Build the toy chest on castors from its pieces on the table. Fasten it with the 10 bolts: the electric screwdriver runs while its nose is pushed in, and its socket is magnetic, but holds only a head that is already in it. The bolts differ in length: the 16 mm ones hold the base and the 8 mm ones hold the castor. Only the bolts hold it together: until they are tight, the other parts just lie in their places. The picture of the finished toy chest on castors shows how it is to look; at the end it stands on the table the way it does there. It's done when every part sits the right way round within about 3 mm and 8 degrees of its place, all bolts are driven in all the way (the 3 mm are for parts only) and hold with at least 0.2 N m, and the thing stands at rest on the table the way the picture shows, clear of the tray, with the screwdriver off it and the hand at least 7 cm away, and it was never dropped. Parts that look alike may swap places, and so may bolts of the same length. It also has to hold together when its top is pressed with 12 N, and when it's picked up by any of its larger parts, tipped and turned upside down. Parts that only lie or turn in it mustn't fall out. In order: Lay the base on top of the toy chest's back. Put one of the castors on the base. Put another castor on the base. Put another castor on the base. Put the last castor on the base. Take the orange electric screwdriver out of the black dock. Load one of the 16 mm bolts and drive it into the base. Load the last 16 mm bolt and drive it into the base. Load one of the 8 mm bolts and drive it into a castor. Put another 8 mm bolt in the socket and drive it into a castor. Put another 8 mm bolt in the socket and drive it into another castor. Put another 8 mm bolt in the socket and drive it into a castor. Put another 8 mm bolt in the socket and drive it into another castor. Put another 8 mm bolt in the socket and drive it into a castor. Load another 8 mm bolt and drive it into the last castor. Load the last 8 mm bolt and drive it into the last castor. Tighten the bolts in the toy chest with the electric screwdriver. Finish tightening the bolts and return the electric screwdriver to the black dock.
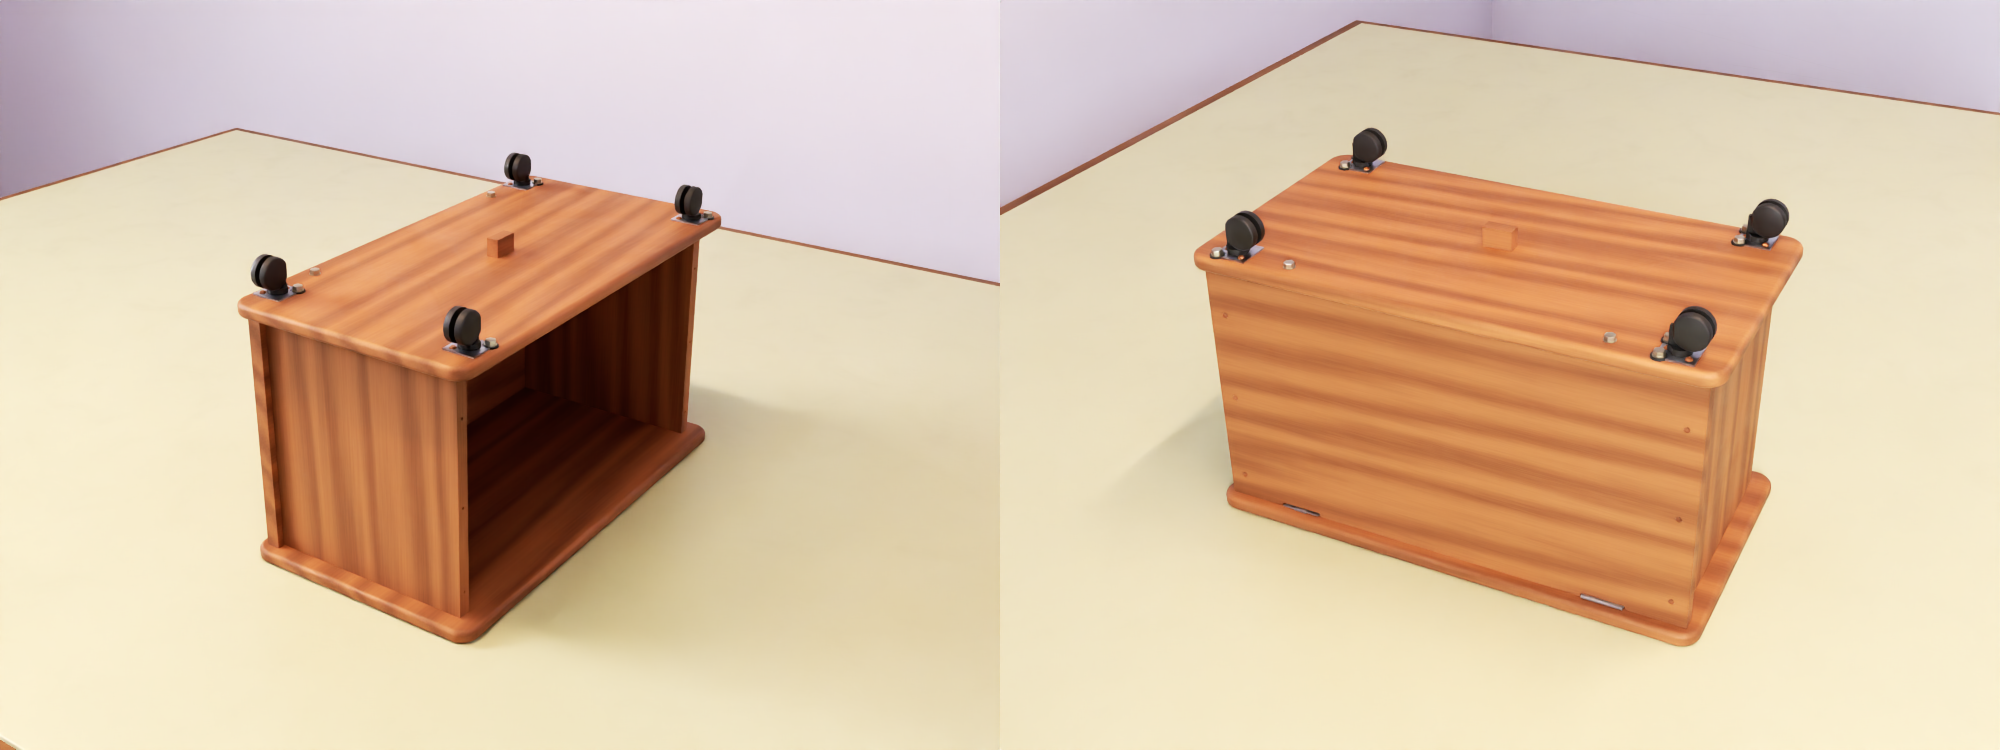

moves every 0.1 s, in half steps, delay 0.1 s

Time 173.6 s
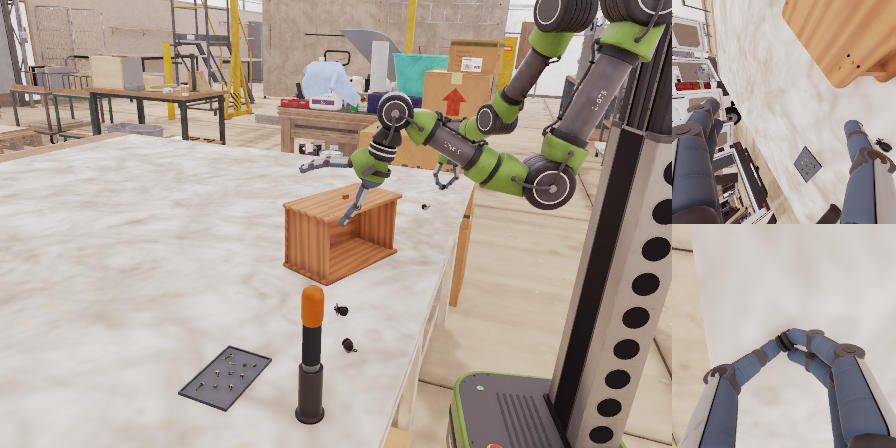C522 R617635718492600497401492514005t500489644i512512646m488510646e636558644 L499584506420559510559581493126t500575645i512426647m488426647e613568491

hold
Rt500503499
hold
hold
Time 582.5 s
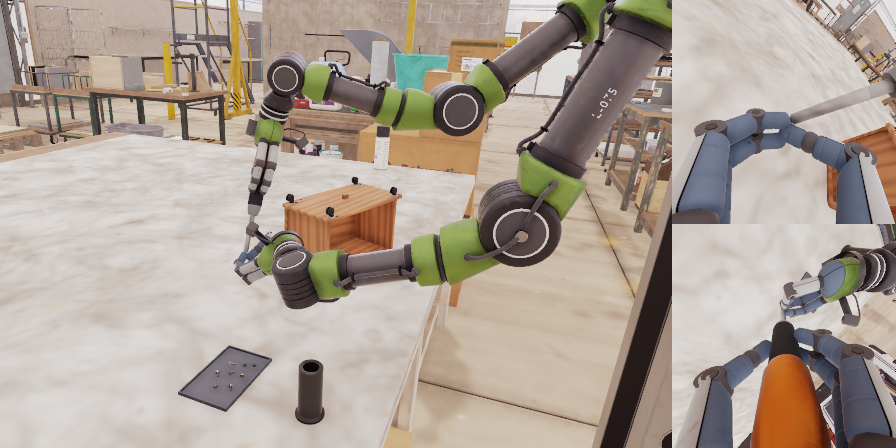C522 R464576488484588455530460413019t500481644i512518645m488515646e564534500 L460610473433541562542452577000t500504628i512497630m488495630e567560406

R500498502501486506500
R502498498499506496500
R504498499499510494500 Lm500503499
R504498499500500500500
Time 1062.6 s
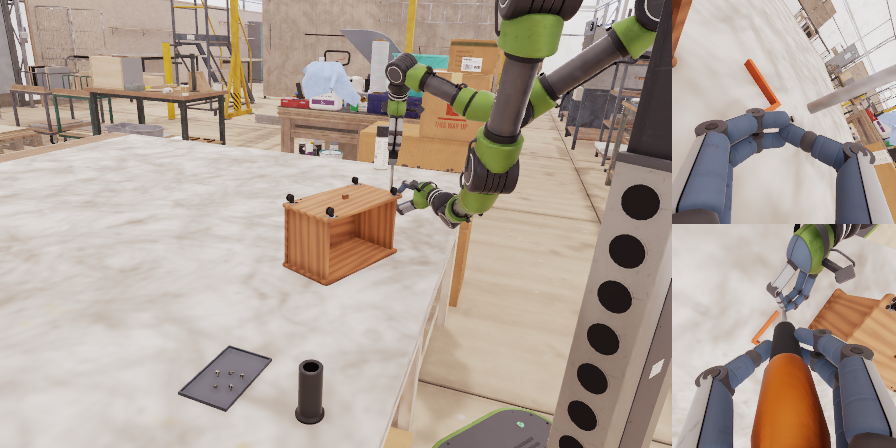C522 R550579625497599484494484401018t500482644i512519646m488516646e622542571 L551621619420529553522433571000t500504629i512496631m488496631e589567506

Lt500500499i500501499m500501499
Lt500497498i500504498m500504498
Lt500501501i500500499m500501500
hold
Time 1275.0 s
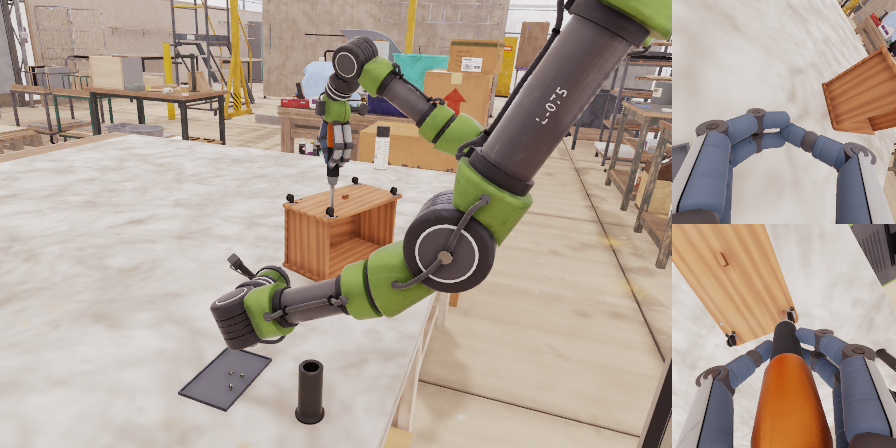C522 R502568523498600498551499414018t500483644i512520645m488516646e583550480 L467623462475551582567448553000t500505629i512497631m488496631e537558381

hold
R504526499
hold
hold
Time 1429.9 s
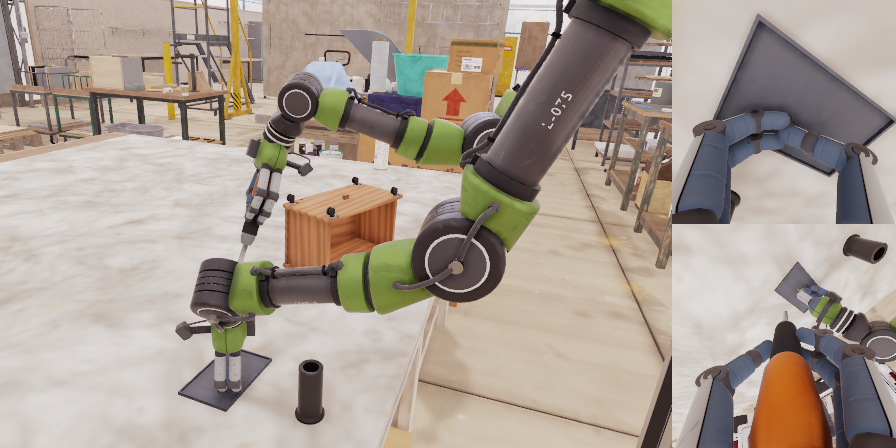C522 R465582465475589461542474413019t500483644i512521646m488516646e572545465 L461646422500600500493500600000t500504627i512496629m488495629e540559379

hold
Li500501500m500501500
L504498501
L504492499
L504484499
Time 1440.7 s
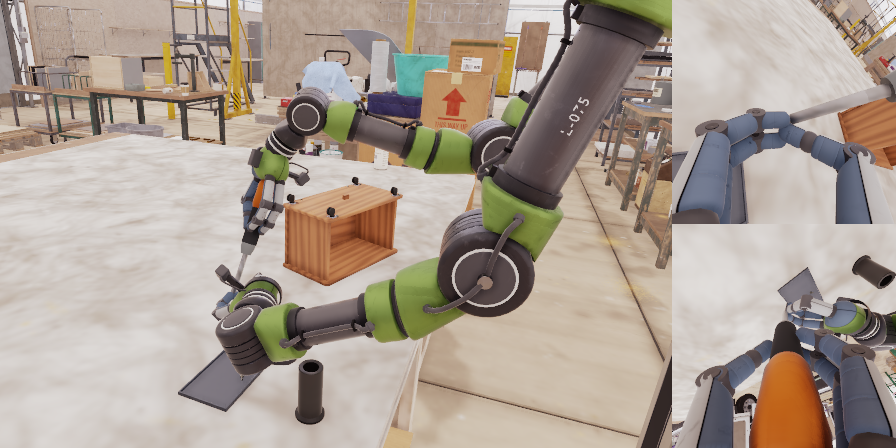C522 R465587463474588461560483422019t500483644i512521646m488516646e576548465 L458620450452542577559451564000t500503628i512497630m488496630e546562375

Lt500498499
Li500502499
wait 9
L502500500
L502502498t500499500
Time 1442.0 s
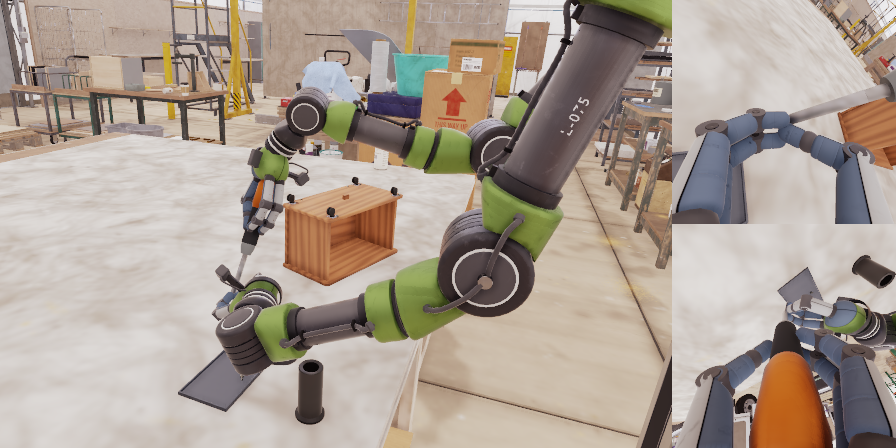C522 R465587463474588461560483422019t500483644i512521646m488516646e576548465 L458620450452542577559451564000t500503628i512496631m488496630e546562375

L500504498m500501499
L500508498i500501499
L499510496
R502494500 L499512496t500499500
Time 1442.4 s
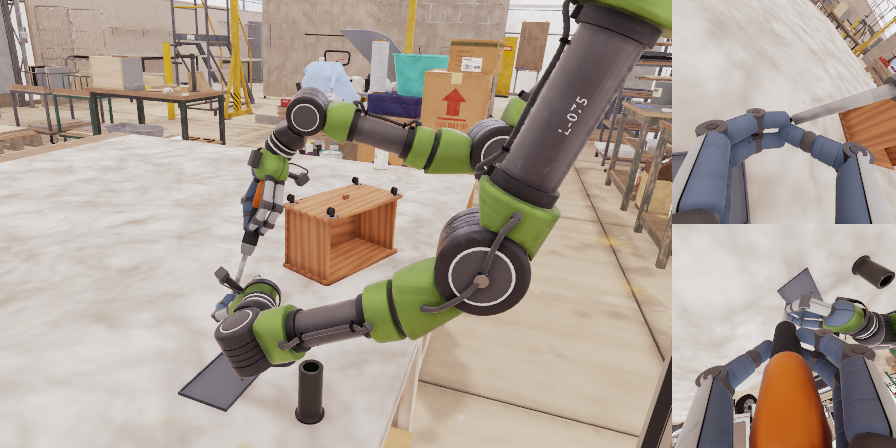C522 R465587463474588461560483422019t500483644i512521646m488516646e576548465 L457621449452542577559451564000t500503628i512496631m488495630e545561375

L499510494
L501508494
L501506496
Lm500502500
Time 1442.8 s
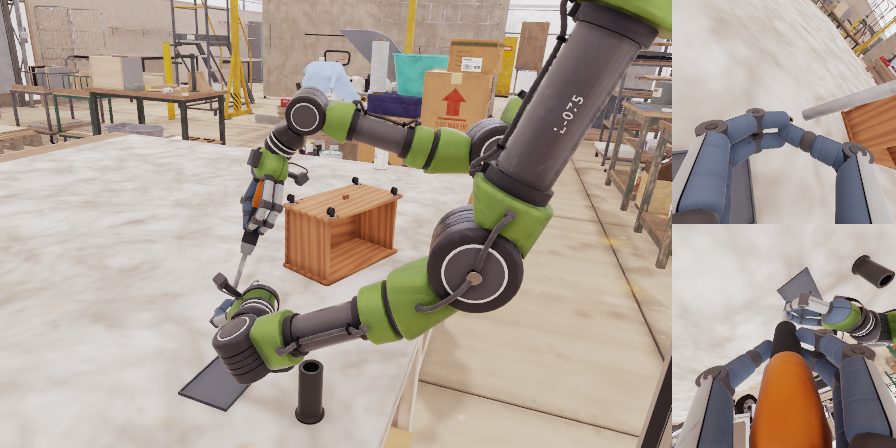C522 R465587463474588461560483422019t500483644i512521646m488516646e575547465 L457623448452542577559451564000t500503629i512496631m488495630e543561376

hold
hold
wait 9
R504492503
R503482505
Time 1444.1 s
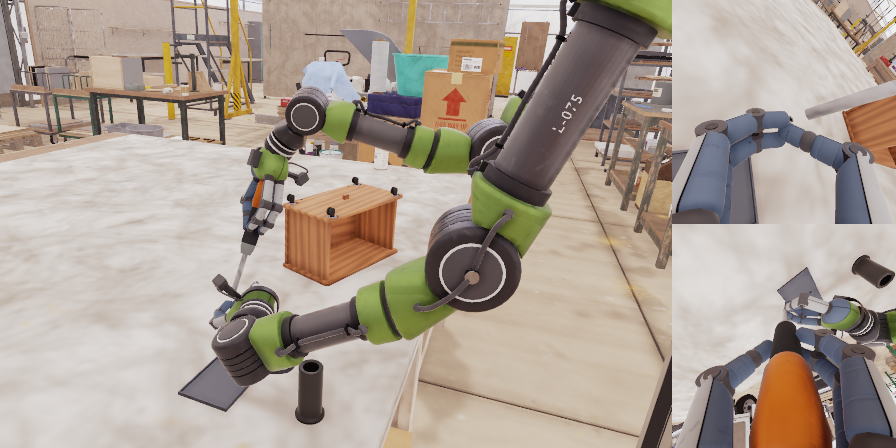C522 R465587463474588461560483422019t500483644i512521646m488516646e575547465 L457623448452542577559451564000t500503629i512496631m488495631e543561376

R503474507
R504468509
R505472507
hold
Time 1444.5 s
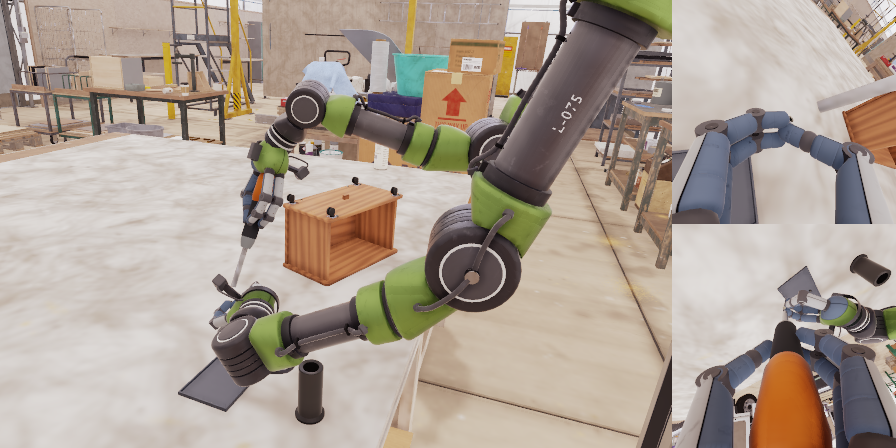C522 R465583464474588461560483422019t500483644i512521646m488516646e575547466 L457623448452542577559451564000t500503629i512496631m488495631e543561376

R504490503
hold
hold
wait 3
L504494501t500498499i500503498m500503498
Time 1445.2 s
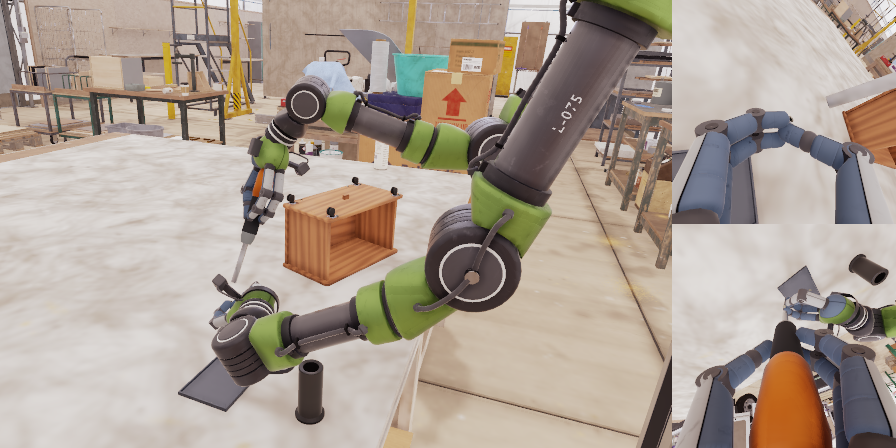C522 R465582465474588461560483422019t500483644i512521646m488516646e575547466 L457623448452542577559451564000t500503629i512496631m488495631e543561376

L506488503t500496498i500504498m500504498
L507480505t500496497i500505497m500505497
L509476508t500502501i500500499m500501500
L506478509i500499500
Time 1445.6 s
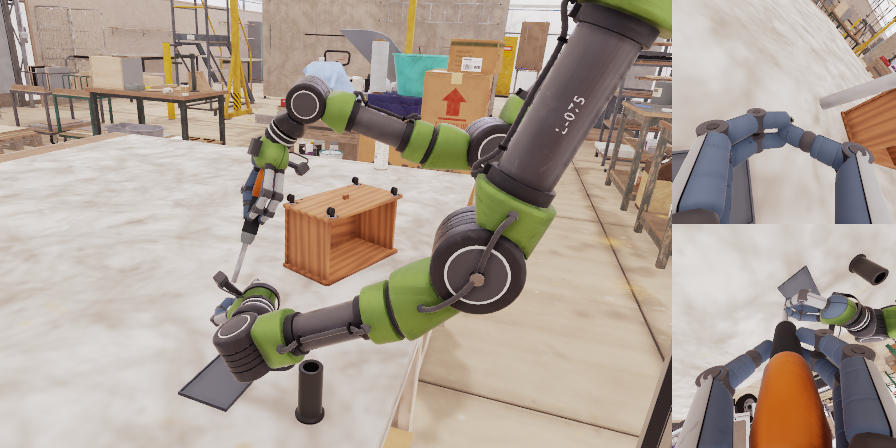C522 R465582465474588461560483422019t500483644i512521646m488516646e575547466 L457622449452543577559451564000t500503628i512497631m488496631e544561376

hold
L506492503t500496498i500504498m500503498
L504496501i500504498
hold
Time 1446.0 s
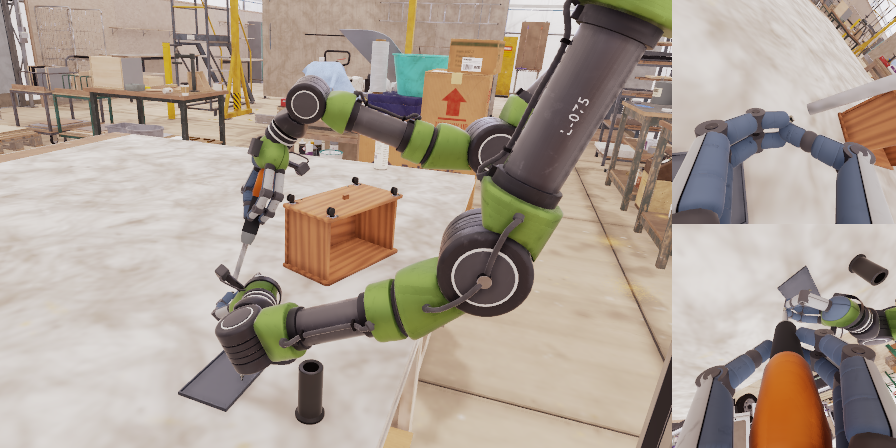C522 R465582465474588461560483422019t500483644i512521646m488516646e575547466 L458620450452543577559451564000t500503629i512497631m488496631e546562375

Lt500502501i500499500m500500499
hold
hold
Lt500499500i500501499m500502499
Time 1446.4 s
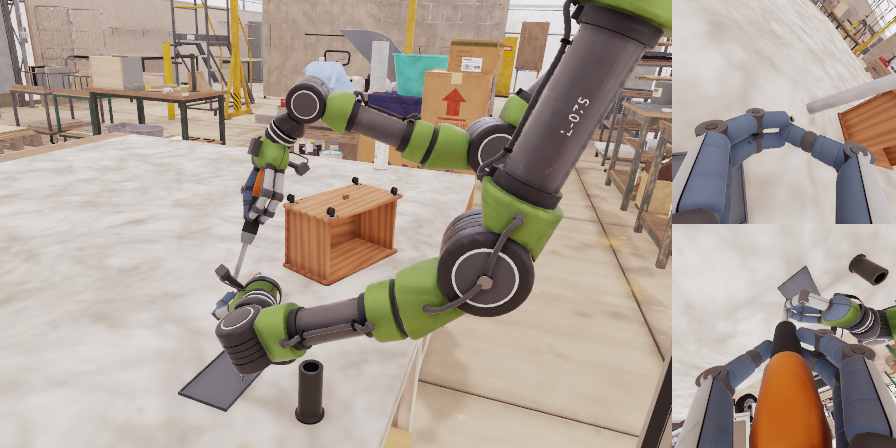C522 R465582465474588461560483422019t500483644i512521646m488516646e575547466 L458620450452542577559451564000t500504629i512496631m488495631e546562375

Lt500499499i500502499
hold
Lt500496498i500504498m500503498
Lt500497499
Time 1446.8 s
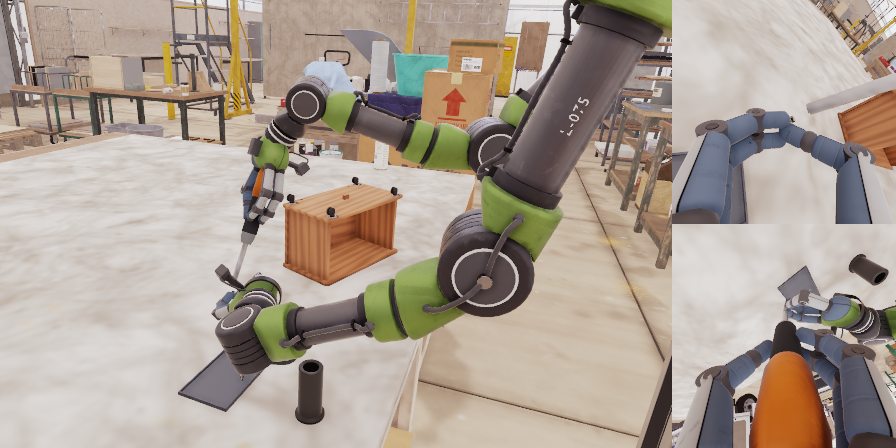C522 R465582465474588461560483422019t500483644i512521646m488516646e575547466 L458620450452542577559451564000t500504628i512497631m488496631e546562375

hold
Lt500501501i500500499m500501500
hold
Lt500501500
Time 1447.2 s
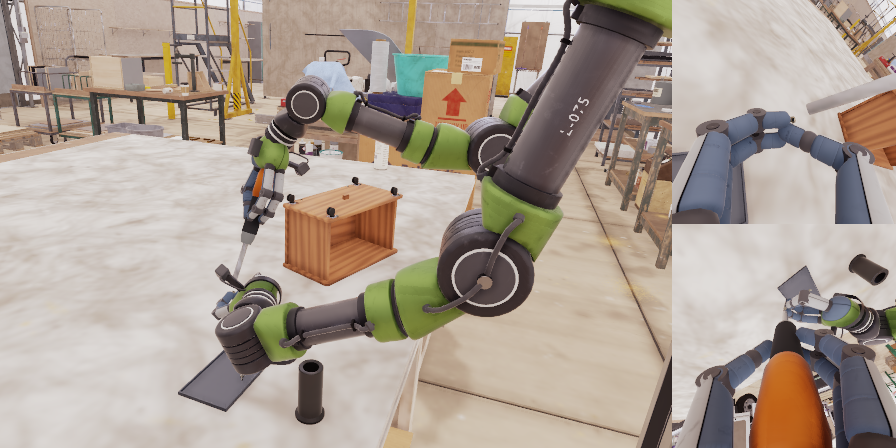C522 R465582465474588461560483422019t500483644i512521646m488516646e575547466 L458620450452542577559451564000t500503629i512497631m488496631e546562375

Lt500497498i500503498m500503498
hold
Lt500497499
Rm500484493 Lt500501501i500500499m500501500
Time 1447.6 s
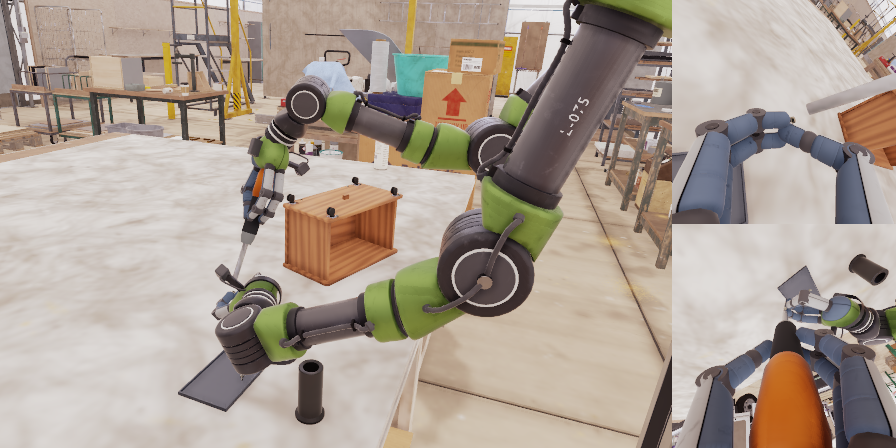C522 R465582465474588461560483422019t500483644i512521646m488516646e575547466 L458620450452542577559451564000t500503628i512497630m488496630e546562375

hold
hold
Lt500497498i500504498m500503498
hold
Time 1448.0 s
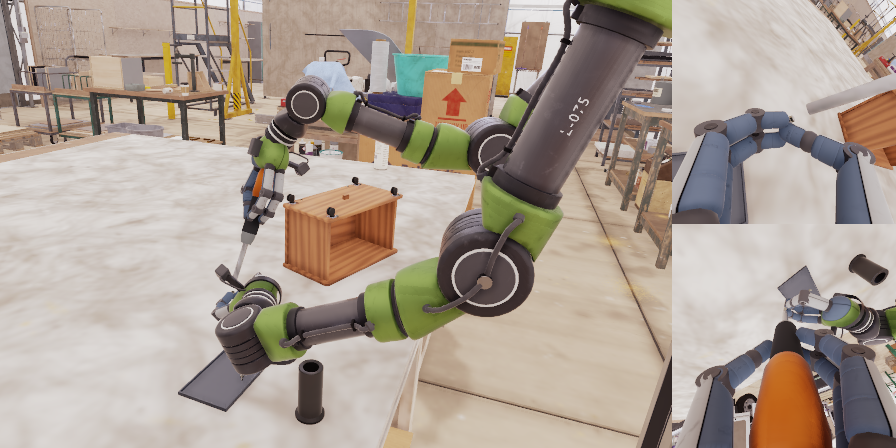C522 R465582465474588461560483422019t500483644i512521646m488516646e575547466 L458620450452542577559451564000t500504629i512496631m488496631e546562375

hold
Lt500501501i500500499m500501500
hold
Lm500501499
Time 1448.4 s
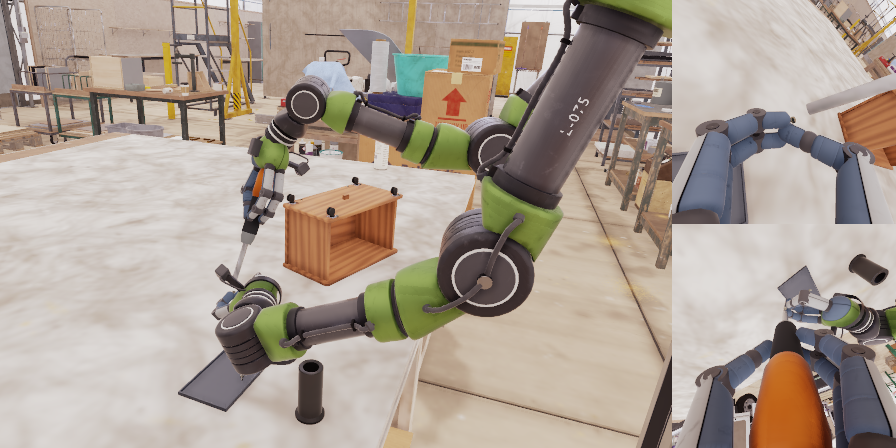C522 R465582465474588461560483422019t500483644i512521646m488516646e575547466 L458620450452542577559451564000t500504628i512497631m488496631e546562375

Lt500497499i500503499m500503498
hold
hold
Lt500502501i500500499m500500499
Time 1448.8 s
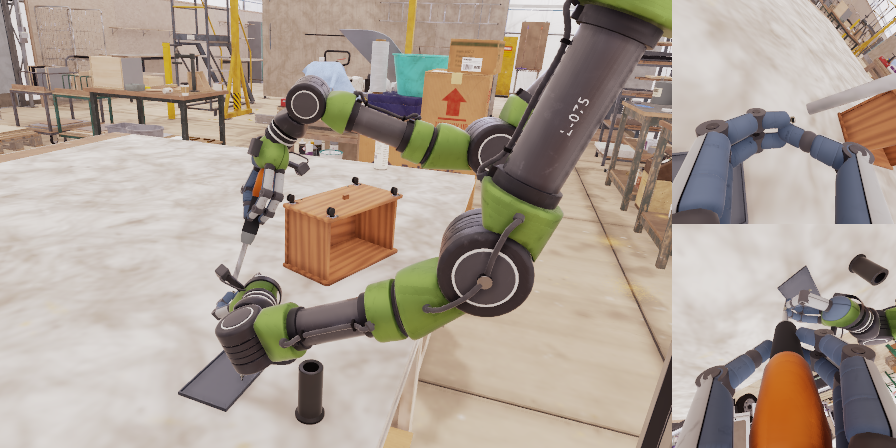C522 R465582465474588461560483422019t500483644i512521646m488516646e575547466 L458620450452542577559451564000t500503629i512497631m488496631e546562375

Li500499500
hold
Lt500496498i500504498m500503498
Lt500499499i500502498m500502499
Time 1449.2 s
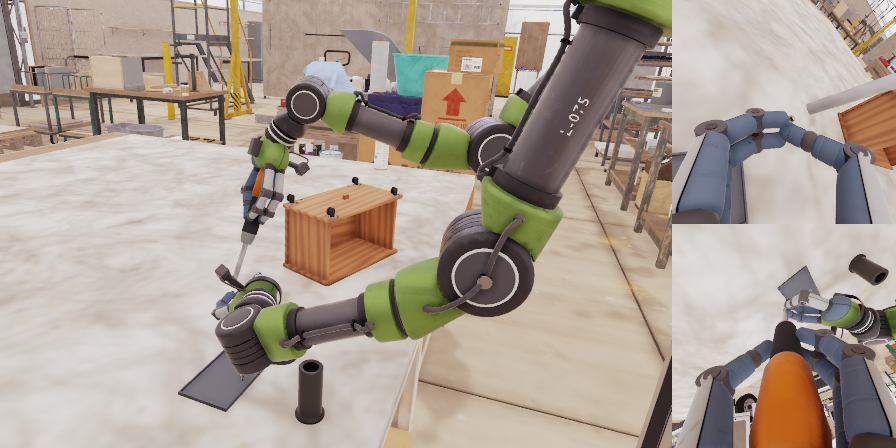C522 R465582465474588461560483422019t500483644i512521646m488516646e575547466 L458620450452542577559451564000t500504629i512496631m488496630e546562375

Lt500496497i500504497m500504498
Lt500501500i500500499m500501500
Lt500500501
Lt500499500i500501499m500502499
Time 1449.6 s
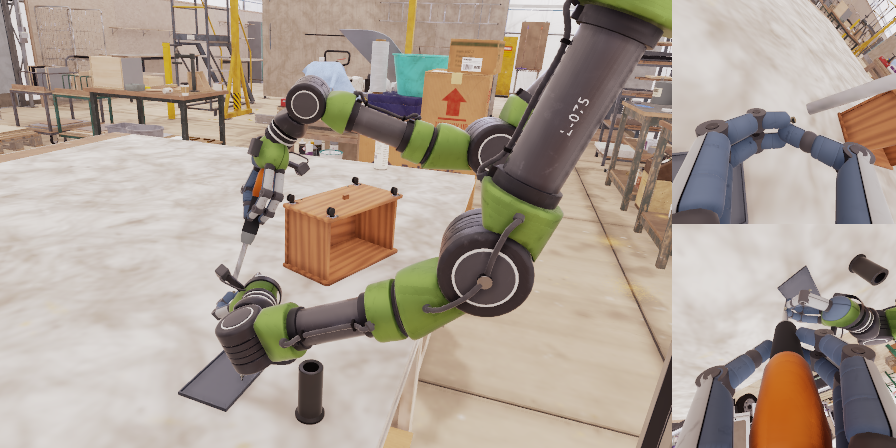C522 R465582465474588461560483422019t500483644i512521646m488516646e575547466 L458620450452542577559451564000t500504628i512497630m488496630e546562375

Lt500497499i500503499m500503499
hold
hold
Lt500502501i500499500m500500499
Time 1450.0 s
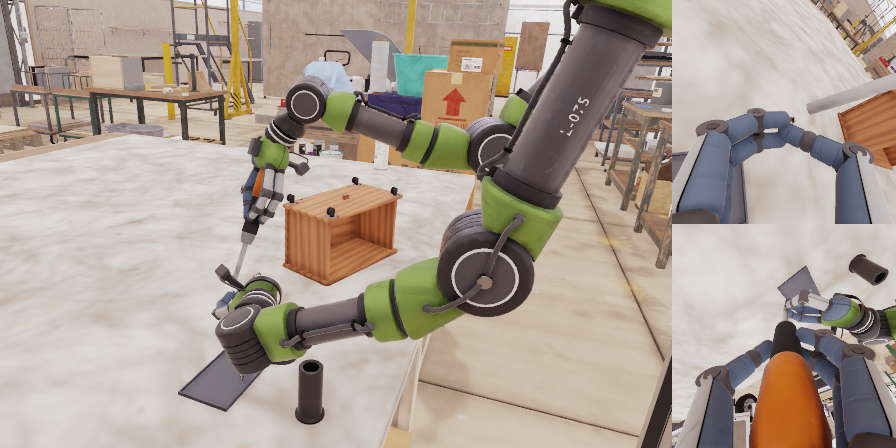C522 R465582465474588461560483422019t500483644i512521646m488516646e575547466 L458620450452542577559451564000t500503629i512497631m488496631e546562375

hold
hold
Lt500499499i500501498m500502499
Lt500498499i500502498
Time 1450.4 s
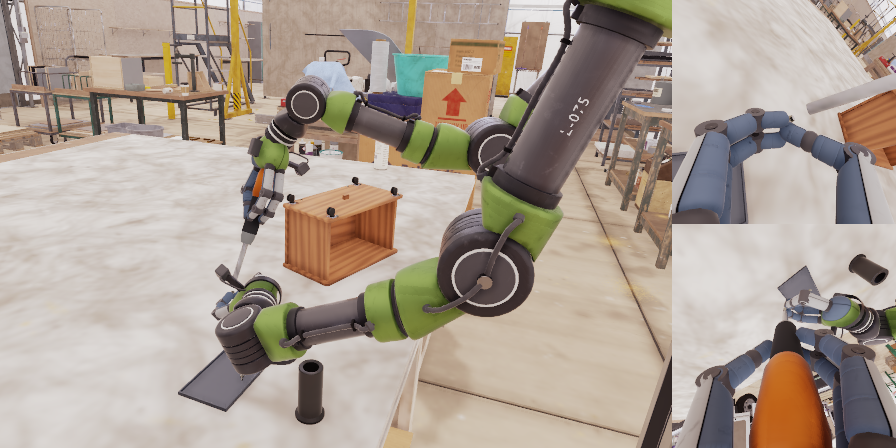C522 R465582465474588461560483422019t500483644i512521646m488516646e575547466 L458620450452542577559451564000t500505629i512496631m488496630e546562375

hold
Lt500496499i500504499m500503499
Lt500497499
hold
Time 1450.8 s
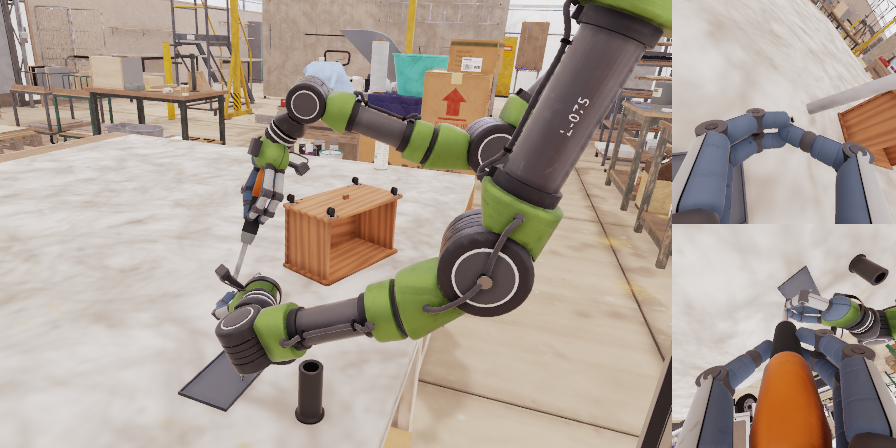C522 R465582465474588461560483422019t500483644i512521646m488516646e575547466 L458620450452542577559451564000t500503629i512497631m488496631e546562375

Lt500502501i500499500m500499500
hold
hold
Lt500500499i500501499m500502499
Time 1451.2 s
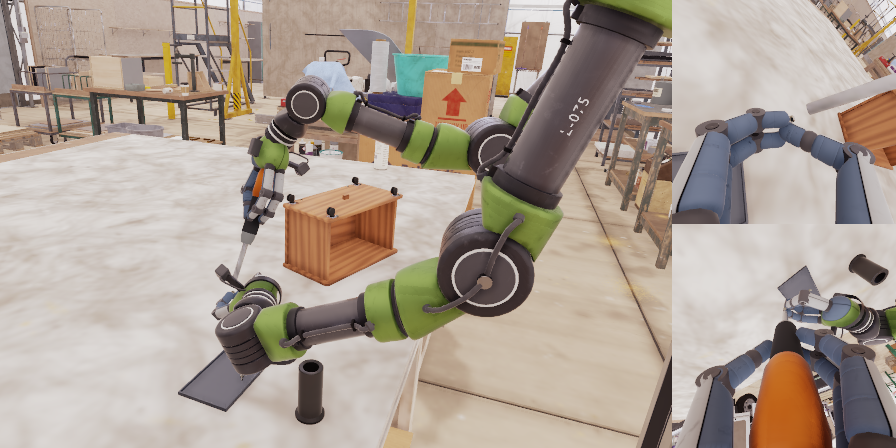C522 R465582465474588461560483422019t500483644i512521646m488516646e575547466 L458620450452542577559451564000t500504629i512496631m488495631e546562375

Lt500499499
hold
Li500502499m500502499
hold
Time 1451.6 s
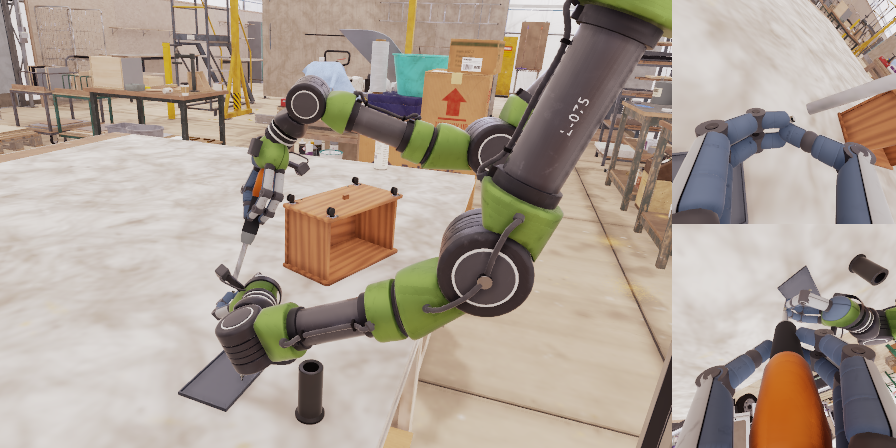C522 R465582465474588461560483422019t500483644i512521646m488516646e575547466 L458620450452542577559451564000t500504629i512496631m488496631e546562375

Lt500494497i500505497m500505497
Lt500496498i500503498m500503498
Lt500501501i500500499m500500499
Li500499500
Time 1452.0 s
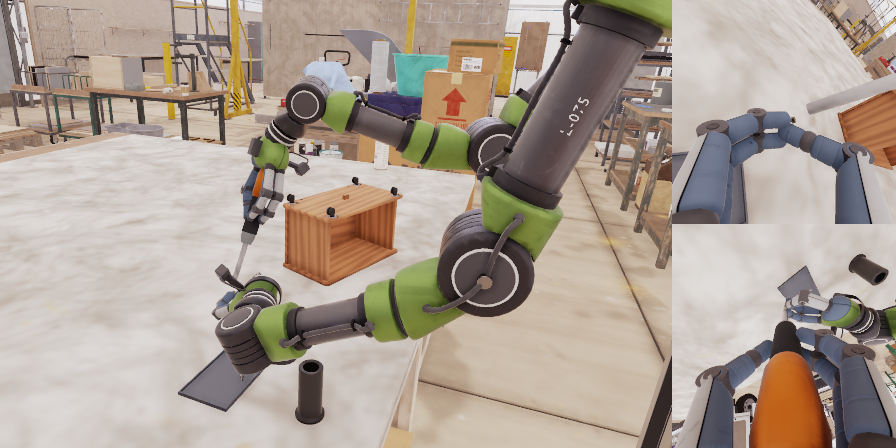C522 R465582465474588461560483422019t500483644i512521646m488516646e575547466 L458620450452542577559451564000t500503628i512497631m488497630e546562375

Lm500501500
Lt500496498i500503498m500503498
Lt500499500i500501499m500502500
Lt500496498i500504498m500503498
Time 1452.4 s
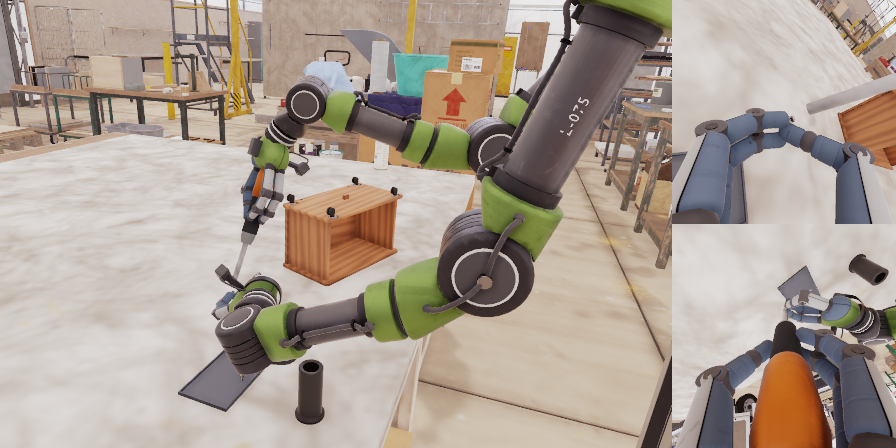C522 R465582465474588461560483422019t500483644i512521646m488516646e575547466 L458620450452542577559451564000t500503629i512496631m488496630e546562375

Lt500501501i500500499m500501500
hold
hold
Lt500497498i500504498m500503498
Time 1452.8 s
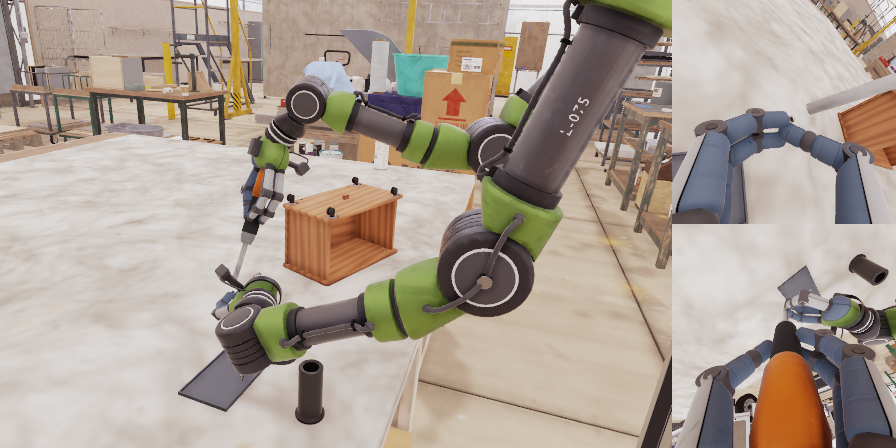C522 R465582465474588461560483422019t500483644i512521646m488516646e575547466 L458620450452542577559451564000t500504629i512496631m488496631e546562375

hold
hold
Lt500501501i500500499m500501500
hold
